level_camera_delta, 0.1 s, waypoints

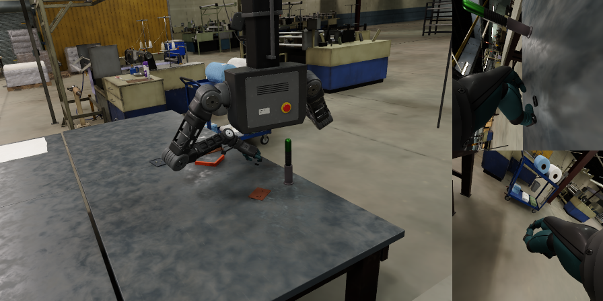R 403 707 2282, -1 100 8, -13 -8 99, 0, tips 33 78 94, 28 110 122, 6 40 64, -10 38 59. L 109 746 1734, 39 82 43, -80 7 59, 19, tips 16 -23 106, 17 -71 107, 6 -43 74, -10 -40 66. Base. Camera 772, -3 36 93, 100 8 0

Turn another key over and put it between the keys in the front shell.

R500500500500500500500t500500500i500500500m500500500r500501500 L498500502492484501488t501490498i501509497m500500497r500500497 B500500499
